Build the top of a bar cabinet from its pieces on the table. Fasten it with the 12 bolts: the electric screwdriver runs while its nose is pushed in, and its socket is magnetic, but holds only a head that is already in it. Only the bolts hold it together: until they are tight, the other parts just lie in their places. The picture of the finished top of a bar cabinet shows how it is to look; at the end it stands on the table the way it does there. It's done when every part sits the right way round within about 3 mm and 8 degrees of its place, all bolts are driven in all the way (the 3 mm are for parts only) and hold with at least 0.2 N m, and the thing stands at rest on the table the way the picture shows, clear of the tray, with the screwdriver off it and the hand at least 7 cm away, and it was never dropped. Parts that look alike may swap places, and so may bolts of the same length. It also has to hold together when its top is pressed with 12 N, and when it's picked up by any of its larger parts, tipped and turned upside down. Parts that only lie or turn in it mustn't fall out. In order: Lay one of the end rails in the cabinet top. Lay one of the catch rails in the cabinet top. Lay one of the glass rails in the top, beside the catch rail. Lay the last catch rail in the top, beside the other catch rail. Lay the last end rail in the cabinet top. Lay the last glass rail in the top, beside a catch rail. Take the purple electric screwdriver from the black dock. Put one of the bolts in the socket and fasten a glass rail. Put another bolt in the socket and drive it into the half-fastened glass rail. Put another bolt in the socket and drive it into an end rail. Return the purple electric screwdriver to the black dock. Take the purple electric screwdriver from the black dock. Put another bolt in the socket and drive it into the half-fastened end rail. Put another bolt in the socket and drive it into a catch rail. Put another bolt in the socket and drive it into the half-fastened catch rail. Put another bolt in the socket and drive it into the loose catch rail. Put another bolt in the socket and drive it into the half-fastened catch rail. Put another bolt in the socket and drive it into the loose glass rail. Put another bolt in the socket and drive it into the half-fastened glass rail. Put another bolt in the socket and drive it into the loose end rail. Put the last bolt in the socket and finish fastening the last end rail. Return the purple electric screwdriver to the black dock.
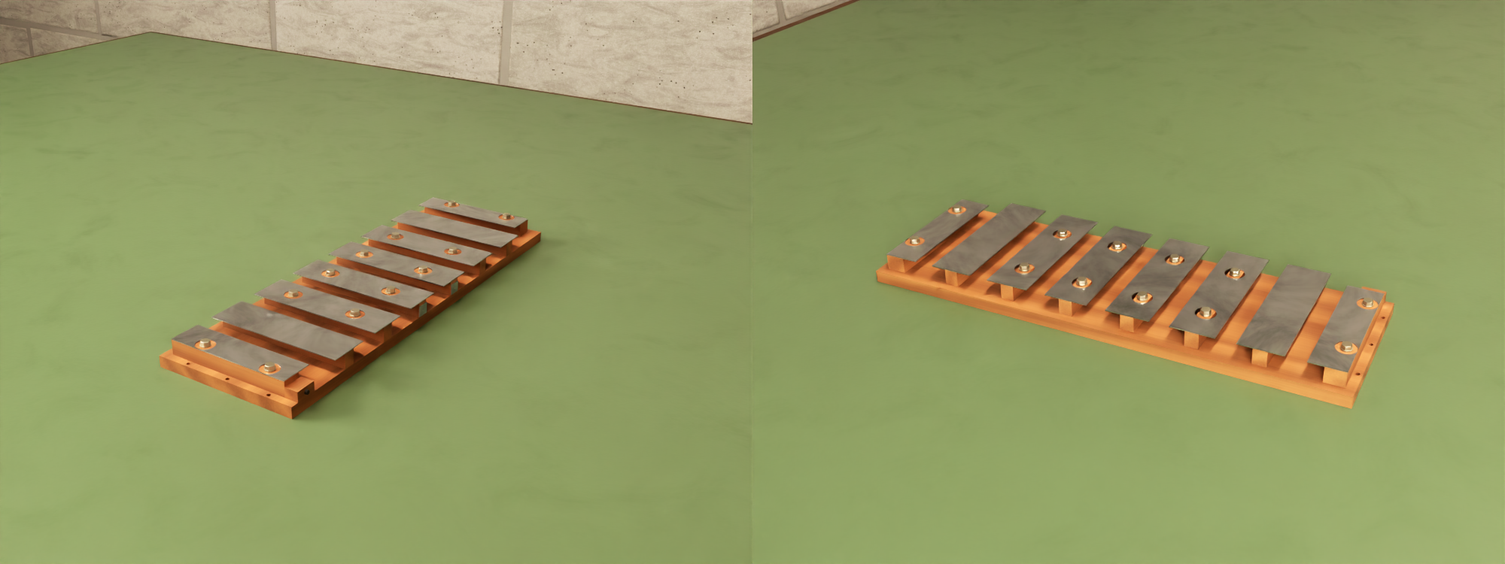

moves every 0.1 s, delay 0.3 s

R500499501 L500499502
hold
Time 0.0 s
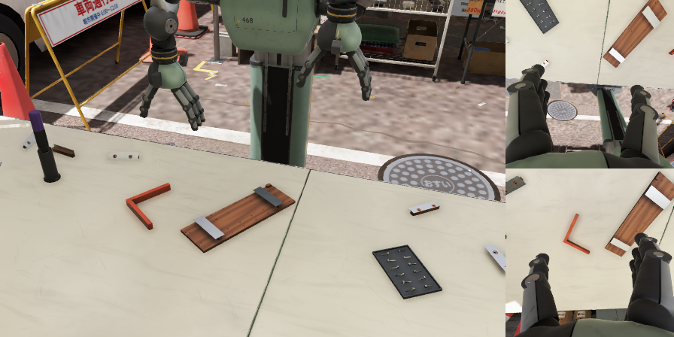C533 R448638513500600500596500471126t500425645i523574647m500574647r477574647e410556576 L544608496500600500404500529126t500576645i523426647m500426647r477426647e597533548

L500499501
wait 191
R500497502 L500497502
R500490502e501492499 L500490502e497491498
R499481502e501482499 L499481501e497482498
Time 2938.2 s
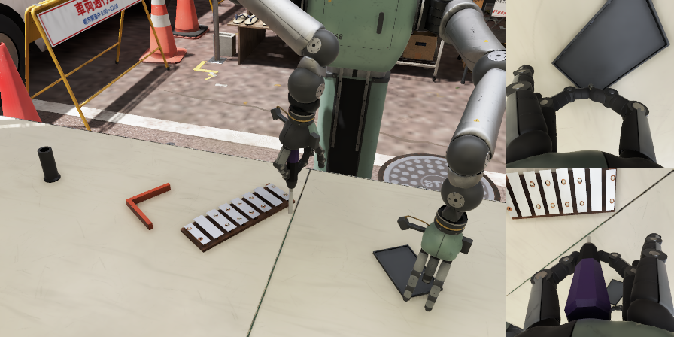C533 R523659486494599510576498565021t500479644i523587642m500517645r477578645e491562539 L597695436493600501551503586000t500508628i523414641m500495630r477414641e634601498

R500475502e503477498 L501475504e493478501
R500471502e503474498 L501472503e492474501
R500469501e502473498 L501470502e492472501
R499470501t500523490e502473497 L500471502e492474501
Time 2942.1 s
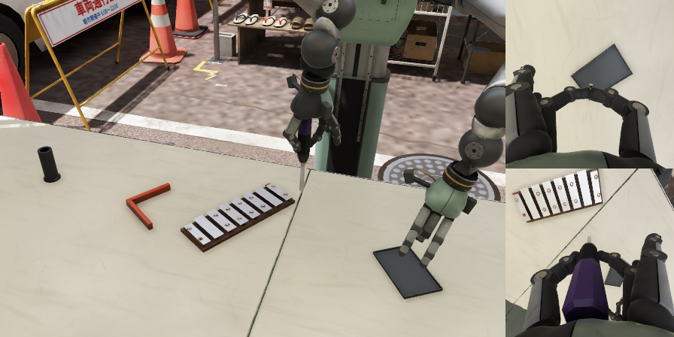C533 R531639482494599510587500549021t500478644i523587642m500517645r477578645e500543536 L585672444459591500535516592000t500508628i523415642m500495630r477415641e660588504

R515502493500504500500 L467512530508492531500m500504498
R516503494499502500500 L468512530509493532500
R516502494 L468511530510494532500
R516502494 L466511530510495531500
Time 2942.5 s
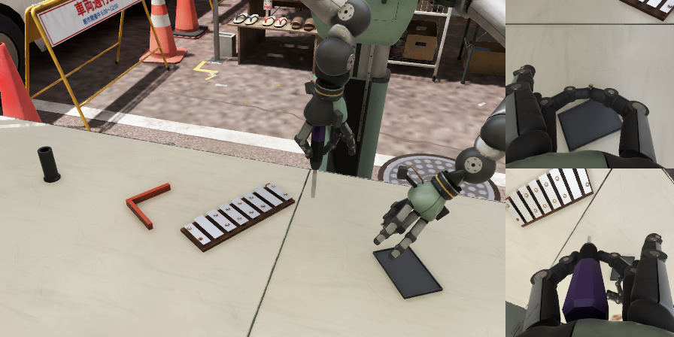C533 R538641479495599511593501537021t500478644i523587642m500517645r477578645e508545534 L569676456424565500515518597000t500508628i523415642m500495630r477415641e671605514

R513502495 L469511528509497528500
R511503497 L473512526508498525500
R506503499 L479509518506498518500
R502503501 L486506512504499511500
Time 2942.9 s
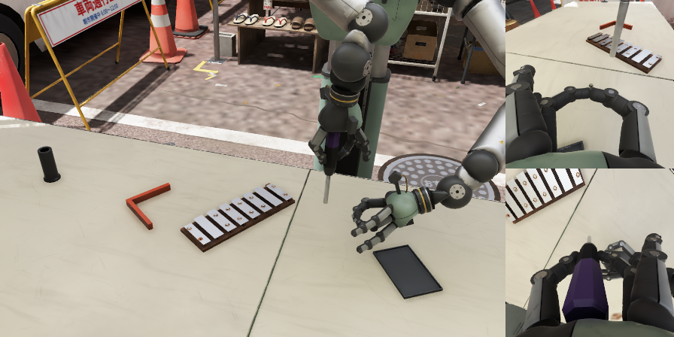C533 R545643475495599510593501536021t500478644i523587642m500517645r477578645e516548532 L555680468403524499501508600000t500508628i523415642m500495630r477415641e666625525

R499502501 L493502507502500506500
R499501502 L497501504
R499500502
hold
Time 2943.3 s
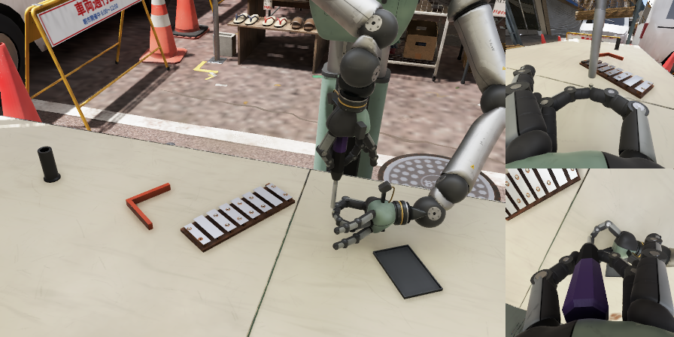C533 R548645474495599510593501536021t500478644i523587642m500517645r477578645e519550532 L547683474400502498498500600000t500508628i523415642m500495630r477415641e658633530

hold
hold
hold
hold
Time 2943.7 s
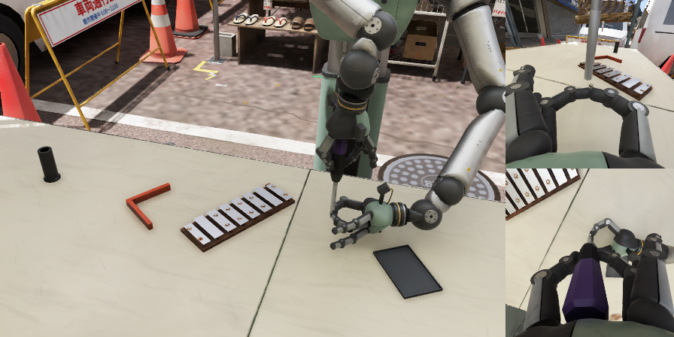C533 R548646474495599510593501536021t500478644i523587642m500517645r477578645e519550532 L547684475400500499499499600000t500508628i523415642m500495630r477415641e657634530

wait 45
Rm500467482
R500499502501499501500
R501500503501498501500
R501501504500497501500 L500498501
R500500504500497501500
R500499503
R500499503501499500500
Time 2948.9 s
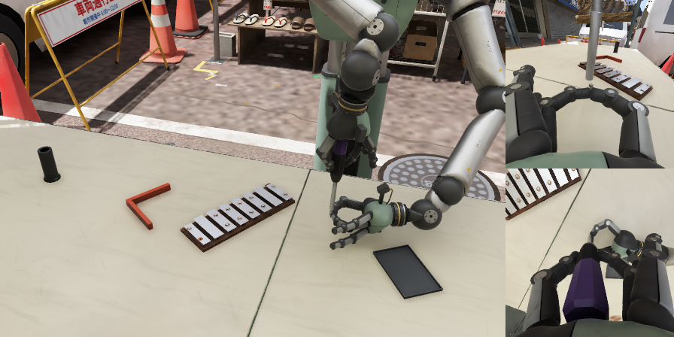C533 R548646475494599511592502538021t500478644i523587642m500517645r477578645e520551532 L547684475400500499499499600000t500508628i523415642m500495630r477415641e657634530

hold
hold
hold
hold
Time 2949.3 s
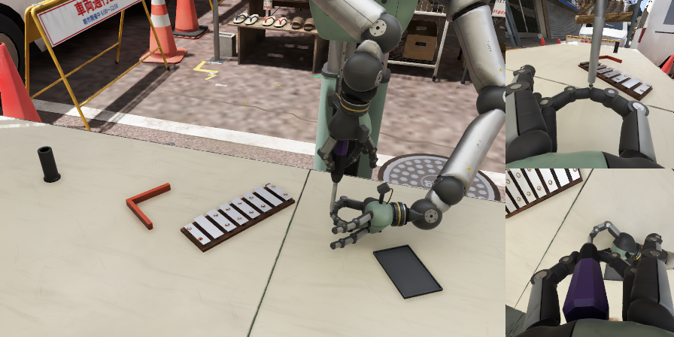C533 R548647475493599512591502541021t500478644i523587642m500517645r477578645e522551532 L547683475400500499499499600000t500508628i523415642m500495630r477415641e657634530

hold
hold
hold
hold
hold
hold
hold
hold
hold
Lt500497499
hold
hold
Lm500505497
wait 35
R499499501
R499500501500498500500
R499501501500496500500
R499502502
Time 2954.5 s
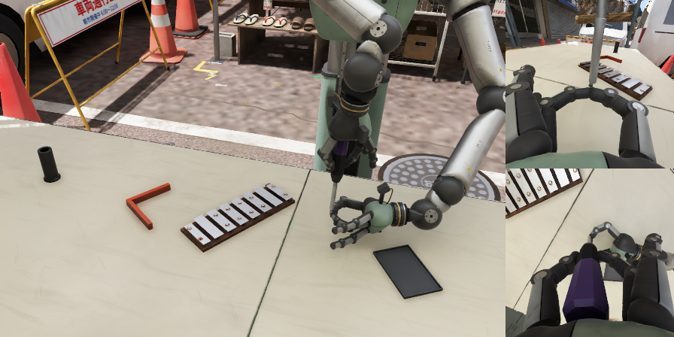C533 R548647475493599512591502541021t500478644i523587642m500517645r477578645e522551532 L547683475400500499499499600000t500507629i523415642m500495630r477415641e657634530

R499501502
hold
R499499502
hold
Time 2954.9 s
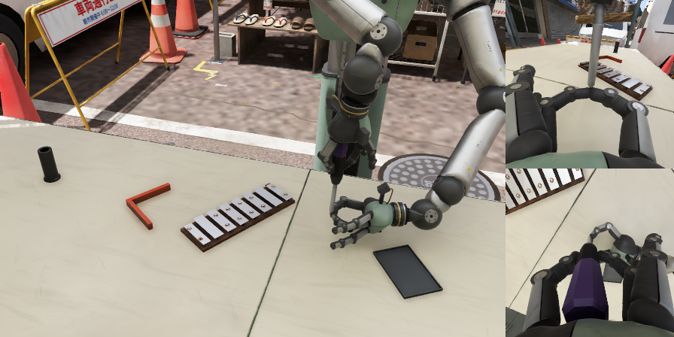C533 R548648475492599512590502544021t500478644i523587642m500517645r477578645e522552531 L547684475400500498498499600000t500507629i523415642m500495630r477415641e657634530

hold
Rt500524489
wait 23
R499498502
R499497503
hold
R499497502
hold
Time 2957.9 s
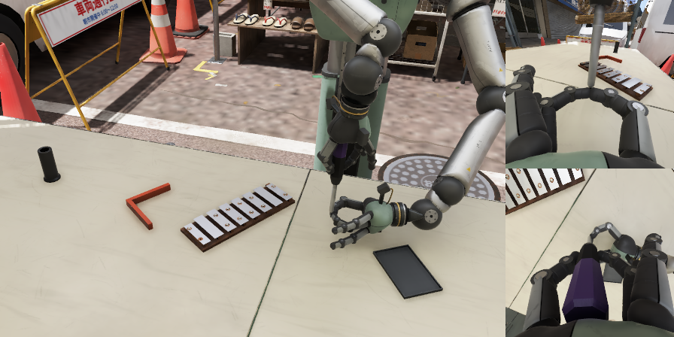C533 R548648475492599512590502544021t500479644i523587642m500517645r477578645e522551531 L547683475400500499499499600000t500507629i523415642m500495630r477415641e657634530

hold
hold
hold
hold
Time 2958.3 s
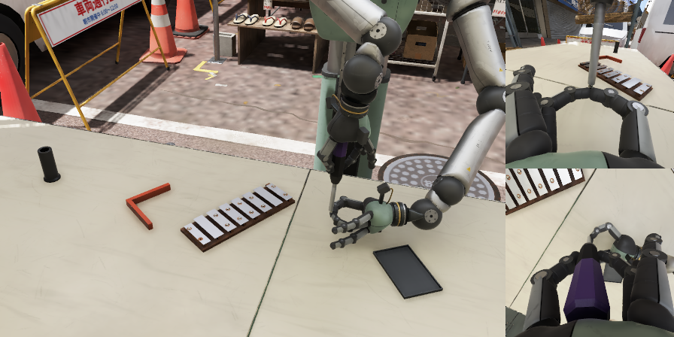C533 R548648475492599512590502544021t500479644i523587642m500517645r477578645e522551531 L547683475400500499499499600000t500507629i523415642m500495630r477415641e657634530

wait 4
R500498502
R500497502
R500496502
R499496502
R499497502499499500500
R499498503
R499498503500499500500
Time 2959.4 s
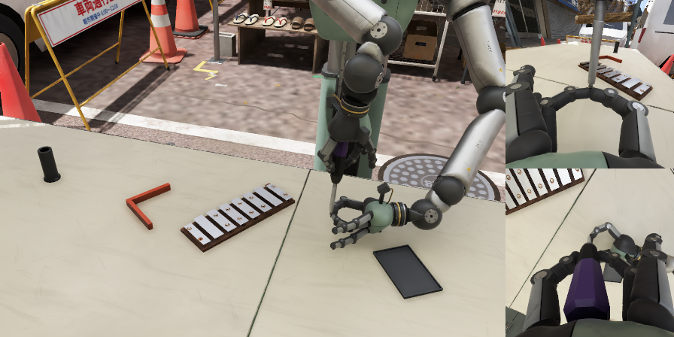C533 R548647475492599512590502544021t500479644i523587642m500517645r477578645e522551532 L547683475400500499499499600000t500507629i523415642m500495630r477415641e657634530

hold
hold
hold
hold
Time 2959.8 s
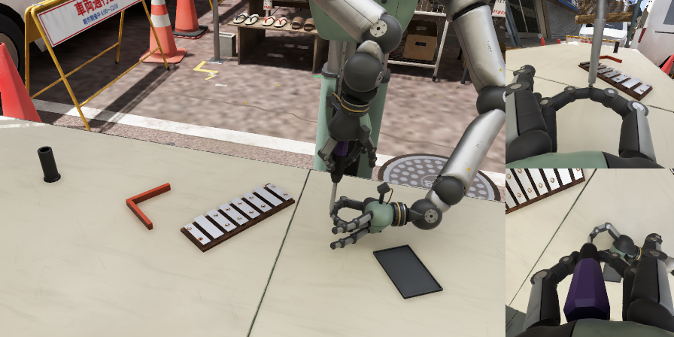C533 R548647475492599511589502545021t500479644i523587642m500517645r477578645e522550532 L547683475400500499499499600000t500507629i523415642m500495630r477415641e657634530

hold
hold
hold
hold
hold
Lt500497498
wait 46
R499499502
R499500502
R499502501
R500503501
R500502502
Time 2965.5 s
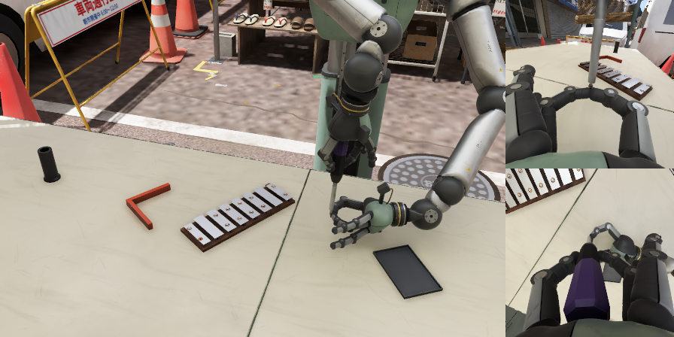C533 R548647475492599511589502545021t500479644i523587642m500517645r477578645e522551532 L547683475400500499499499600000t500507629i523415642m500495630r477415641e657634530

hold
hold
hold
hold
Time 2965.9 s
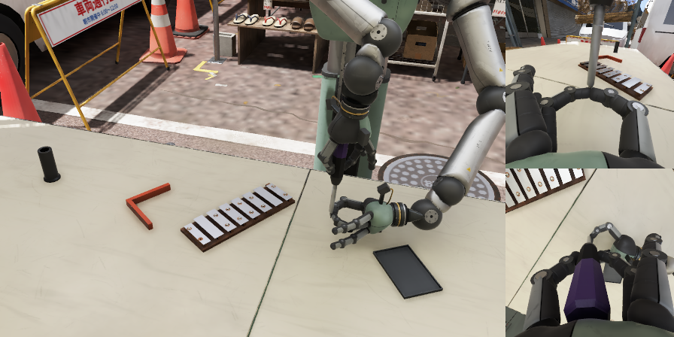C533 R548649475492599511589502545021t500479644i523587642m500517645r477578645e522552531 L547684475400500499498499600000t500507629i523415642m500495630r477415641e657634530

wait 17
Rm500467483
hold
hold
Rm500467482
hold
hold
hold
hold
hold
R499498502
R499497502
hold
hold
Lm500504498
hold
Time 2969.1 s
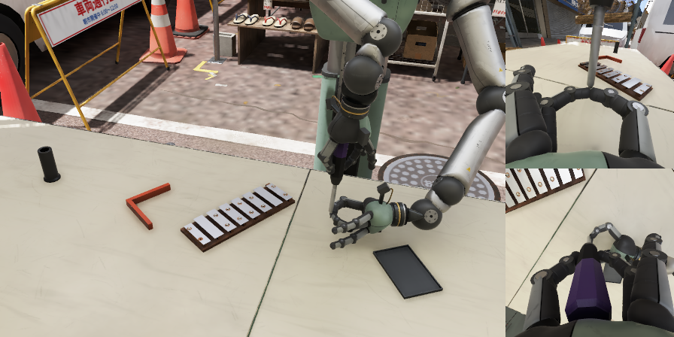C533 R548648475492599511589502545021t500479644i523587642m500518645r477578645e522551531 L547683475400500499499499600000t500507629i523415642m500495630r477415641e657634530

Rt500523490
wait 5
R499497502
hold
R499496503
R499496503
R499496502500499499500
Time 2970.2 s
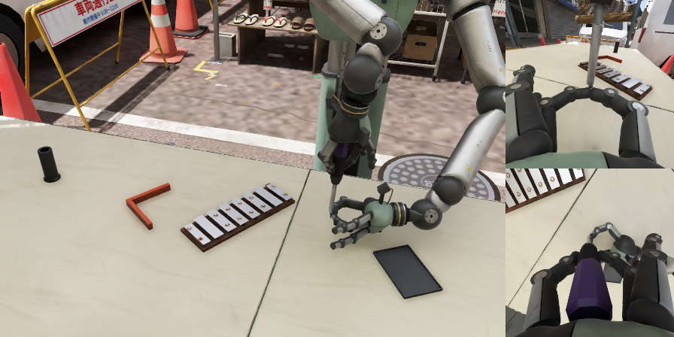C533 R548648475492599511589502545021t500479644i523587642m500518645r477578645e522551531 L547684475400500499499499600000t500507629i523415642m500495631r477415641e657634530

R499498502
hold
hold
hold
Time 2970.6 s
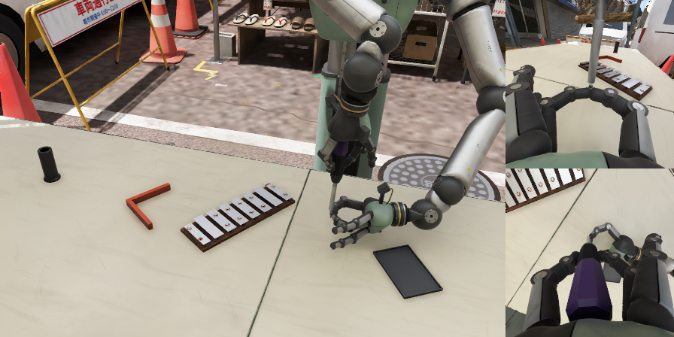C533 R548647475493599511589501546021t500479644i523587642m500518645r477578645e521551532 L547683475400500499499499600000t500507629i523415642m500495631r477415641e657634530

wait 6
Rm500466482
hold
hold
hold
hold
hold
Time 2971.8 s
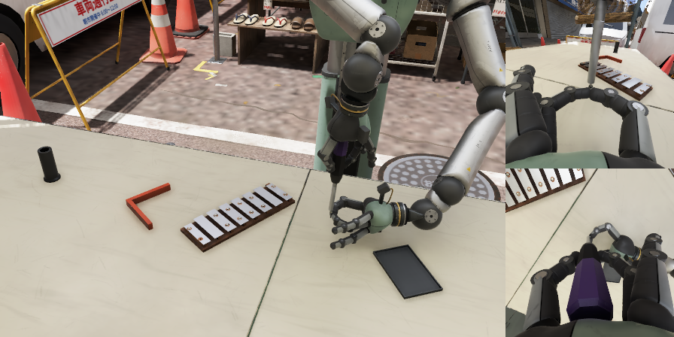C533 R548647475493599511589501546021t500479644i523587642m500518645r477578645e521551532 L547683475400500499499499600000t500507629i523415642m500495631r477415641e657634530

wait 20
Rm500466481
hold
hold
hold
hold
hold
hold
hold
hold
hold
hold
hold
hold
hold
hold
hold
hold
hold
R499499503
R500500503
R500501502
R499502502
hold
R499499502
hold
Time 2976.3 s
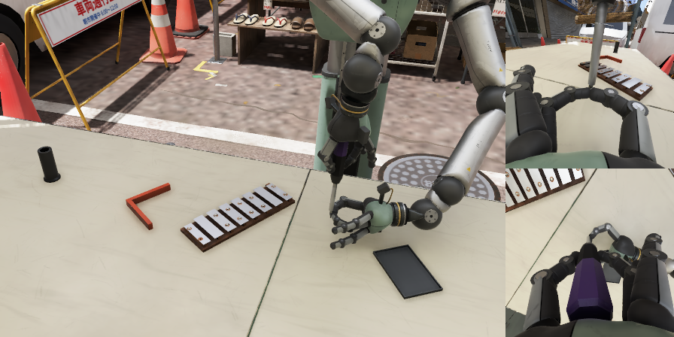C533 R548648475493599511589501546021t500479644i523587642m500518645r477578645e521551531 L547683475400500499499499600000t500507629i523415642m500495631r477415641e657634530

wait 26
R499498502
R500497501
R500497501
hold
hold
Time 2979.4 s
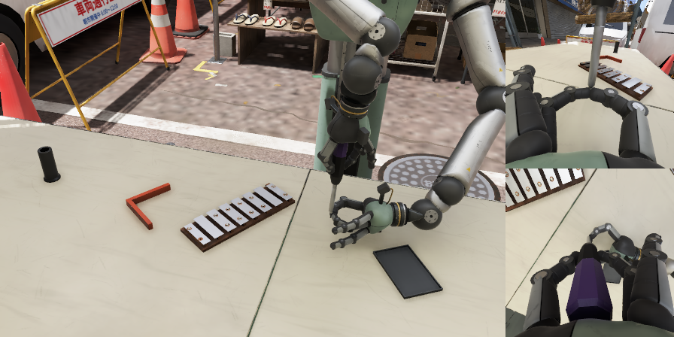C533 R548648475493599511589501546021t500479644i523587642m500518645r477578645e521551531 L547684475400500499499499600000t500507629i523415642m500495631r477415641e657634530

hold
hold
hold
hold
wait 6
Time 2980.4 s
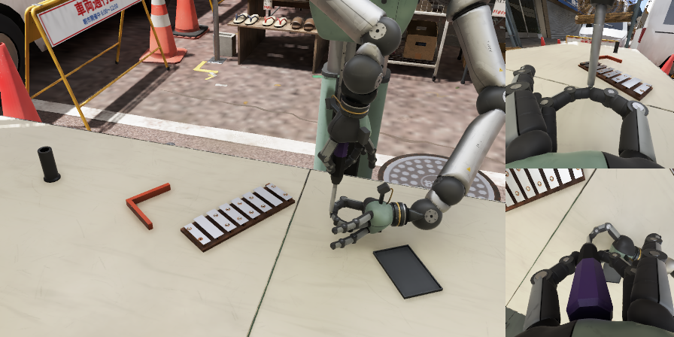C533 R548648475493599511589501546021t500479644i523587642m500518645r477578645e521551531 L547683475400500499499499600000t500507629i523415642m500495631r477415641e657634530

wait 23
Rm500465480
hold
hold
hold
hold
hold
hold
hold
hold
hold
hold
hold
hold
hold
hold
hold
hold
hold
hold
hold
hold
Rt500522491
hold
hold
hold
hold
hold
hold
hold
hold
hold
hold
hold
hold
hold
hold
R499497502
hold
R499496502500501499500
R499496501501503499500
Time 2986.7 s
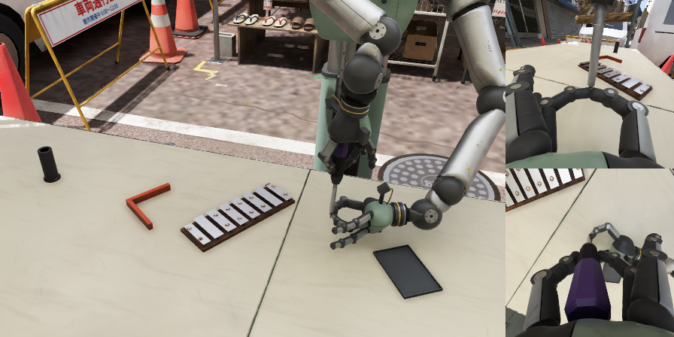C533 R548648475493599511589501546021t500479644i523587642m500517645r477578645e521551531 L547683475400500499499499600000t500507629i523415642m500495631r477415641e657634530

R499497501501505500500
R499498501501505500500
R499498501500503499500
hold
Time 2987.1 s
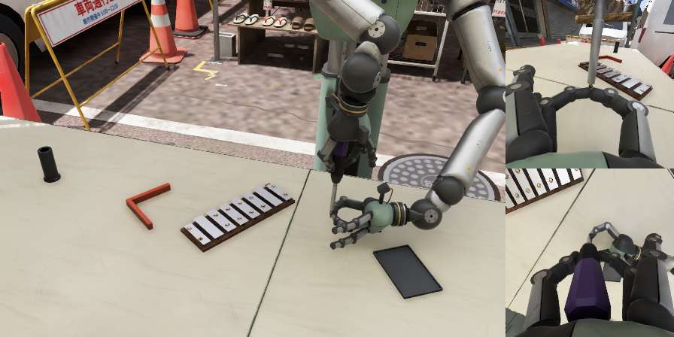C533 R548647475494599512590500543021t500478644i523587642m500517645r477578645e521551531 L547683475400500499499499600000t500507629i523415642m500495631r477415641e657634530

hold
hold
hold
hold
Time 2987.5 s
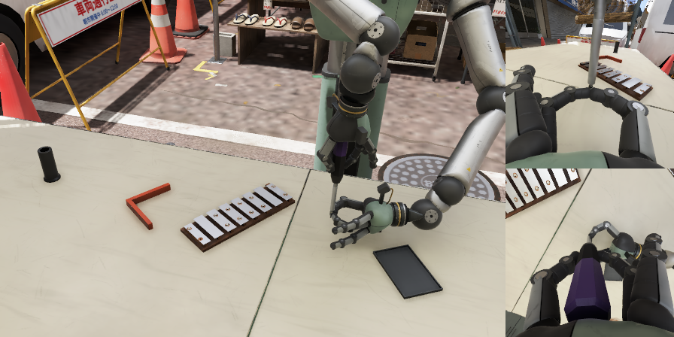C533 R548647475495599513592499540021t500478644i523587642m500517645r477578645e521552531 L547683475400500499499499600000t500507629i523415642m500495631r477415641e657634530

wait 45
R499499502
R499500502
R499501502
R498502501
hold
R499500502
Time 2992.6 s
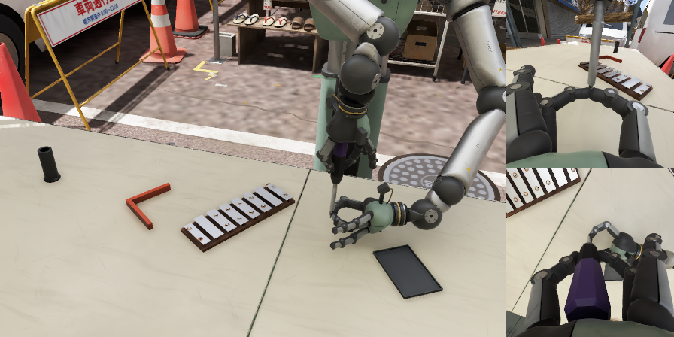C533 R548648475495599513592499540021t500478644i523587642m500517645r477578645e521552531 L547683475400500499499499600000t500507629i523415642m500495631r477415641e657634530

hold
hold
hold
hold
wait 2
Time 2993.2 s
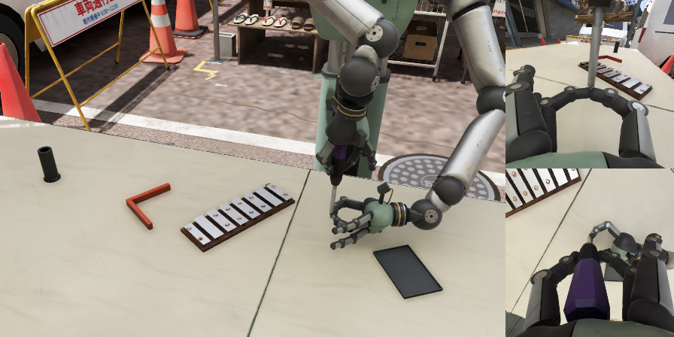C533 R548649474495599513592499540021t500478644i523587642m500517645r477578645e521553531 L547684475400500499499499600000t500507629i523415642m500495631r477415641e657634530

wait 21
R500498502
R500497502
R500496502
hold
hold
hold
hold
hold
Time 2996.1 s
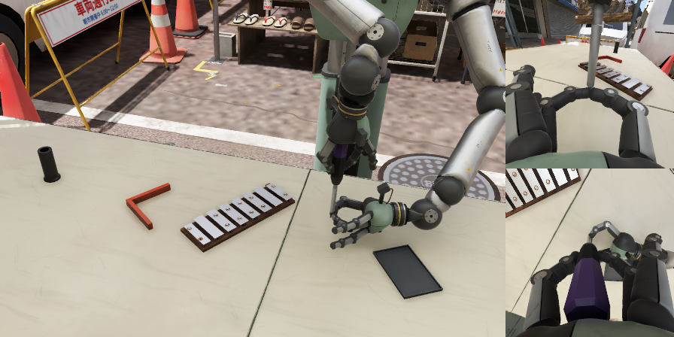C533 R548648474495599513592499540021t500478644i523587642m500517645r477578645e522553531 L547683475400500499499499600000t500507629i523415642m500495631r477415641e657634530

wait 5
R499498503
R499497503
R499496502500497500500
R498496503499494500500
R499497503499492501500e503494501
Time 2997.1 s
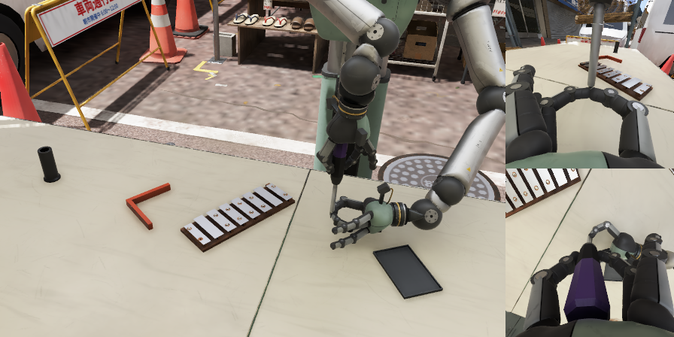C533 R548648475495599513592499540021t500478644i523587642m500517645r477578645e521552531 L547684475400500499499499600000t500507629i523415642m500495631r477415641e657634530

R499498503500492501500
R500499503500495500500
hold
hold
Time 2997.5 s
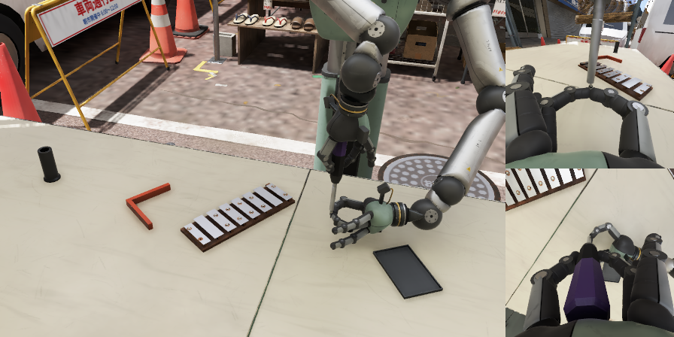C533 R548647475493599512587500549021t500478644i523587642m500517645r477578645e522550532 L547683475400500499499499600000t500507629i523415642m500495631r477415641e657633530

hold
hold
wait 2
R499498502500499500500
hold
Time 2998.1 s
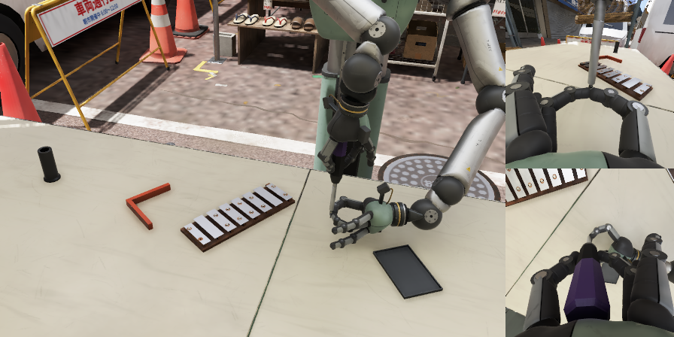C533 R548647475493599511586500551021t500478644i523587642m500517645r477578645e522550532 L547683475400500499499499600000t500507629i523415642m500495631r477415641e657633530

hold
hold
hold
hold
hold
hold
hold
hold
hold
hold
hold
hold
hold
hold
hold
hold
hold
hold
hold
hold
Rt500523490
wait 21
R499499502
hold
R499501503
R499502503
R499501502
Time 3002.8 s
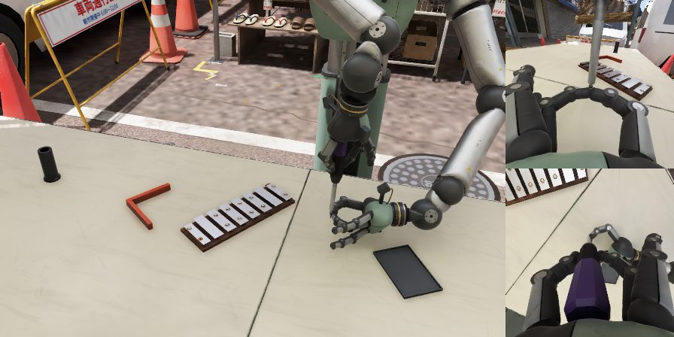C533 R548647475493599512586500552021t500478644i523587642m500517645r477578645e522550532 L547683475400500499499499600000t500507629i523415642m500495631r477415641e657633530

hold
R500499502
hold
hold
